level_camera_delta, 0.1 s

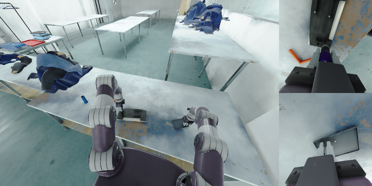R 455 875 428, 0 100 0, -100 0 0, 11. L -178 739 525, 0 100 -1, -1 -1 -100, 37. Base. Camera 900, 0 71 70, 100 0 0

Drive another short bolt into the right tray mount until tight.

R501501500500492500500 L499499501500500500463 B500500500
